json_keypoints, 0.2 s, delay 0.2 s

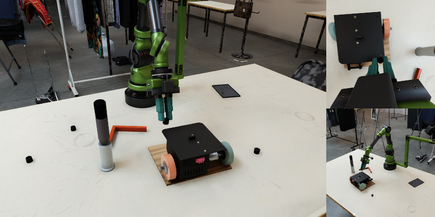R 390 -90 139, 41 -11 -91, -5 -99 10, 17. Camera 999 -427 557, -77 42 -49, 47 88 2
{"arm": {"points": [340.9, -76.9, 247.7, 390.7, -71.4, 137.1, 388.9, -108.2, 140.7]}}

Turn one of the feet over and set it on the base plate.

{"arm": {"points": [340.4, -81.1, 228.8, 399.3, -84.0, 123.7, 394.7, -104.0, 123.7]}}
